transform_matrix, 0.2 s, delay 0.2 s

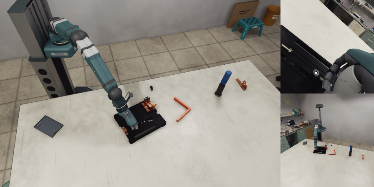R 566 -577 31, 11 3 -99, 53 -85 4, 0, tips 18 38 105, 20 52 107, 7 45 63. Base. Camera 606 -1180 1047, 0 65 -76, 100 1 0
matrix: 0.841 0.529 0.110 0.566 0.530 -0.848 0.027 -0.577 0.108 0.036 -0.994 0.031; gripper: 0.000; thumb: 0.018 0.038 0.105; index: 0.020 0.052 0.107; middle: 0.007 0.045 0.063
base: 0.000 0.000 0.000

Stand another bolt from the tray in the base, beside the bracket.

matrix: 0.799 0.599 0.048 0.565 0.599 -0.800 0.009 -0.576 0.044 0.022 -0.999 0.024; gripper: 0.001; thumb: 0.019 0.045 0.102; index: 0.021 0.043 0.100
